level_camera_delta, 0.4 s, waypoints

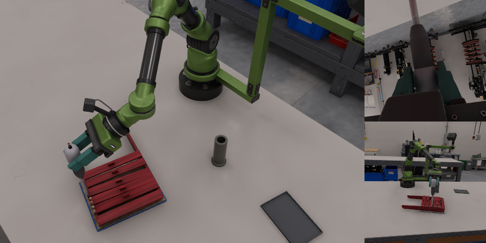R -269 699 533, -79 50 -36, 41 -1 -91, 38. Camera 910, 0 73 68, 100 0 0

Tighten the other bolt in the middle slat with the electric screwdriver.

R502500503499489500463
